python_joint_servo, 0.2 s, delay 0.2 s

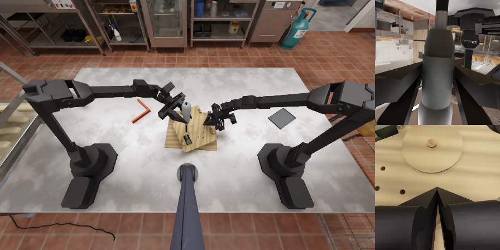R joints 51 8 123 50 30 -82, 260 -99 809, -3 58 -82, 100 4 0, 0. L joints 50 20 101 86 76 61, 201 -1 957, -63 -76 -18, 77 -64 -1, 29. Head 0 60. Camera -93 0 1412, 50 0 -87, 0 -100 0
right.servo_j([0.890, 0.148, 2.154, 0.872, 0.522, -1.429])
right.gripper.move(0.000)
left.servo_j([0.867, 0.348, 1.765, 1.500, 1.329, 1.058])
left.gripper.move(0.029)
head.move(0.001, 1.046)

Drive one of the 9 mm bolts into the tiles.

left.gripper.move(0.019)
